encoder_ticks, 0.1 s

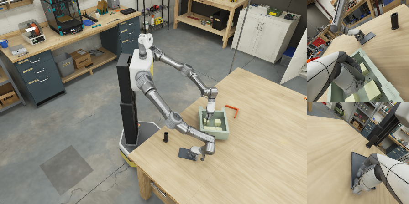R joints 48 58 -70 48 110 -94 -151, 509 -571 6, 0 0 -100, -82 58 0, 0, tips 18 38 123, 19 63 123, 7 47 80, -11 44 72. L joints 71 3 -63 59 80 -60 -33, 645 -209 131, 3 7 -100, 6 100 7, 21, tips 16 -31 133, 27 -67 134, 7 -70 134, -11 -46 60. Torso joints 775. Base. Camera 288 -1589 1554, -7 73 -68, 100 8 -1
2594,2704,1251,2595,3303,975,328,0,18,38,123,19,63,123,7,47,80,-11,44,72,2854,2078,1326,2722,2956,1362,1677,21,16,-31,133,27,-67,134,7,-70,134,-11,-46,60,775,0,0,2048

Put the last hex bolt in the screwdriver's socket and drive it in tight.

2592,2699,1251,2588,3302,978,324,3,18,38,122,18,68,126,7,47,79,-11,43,71,2857,2075,1327,2716,2958,1360,1676,6,9,-65,119,24,-54,129,6,-52,125,-11,-46,61,775,0,0,2048
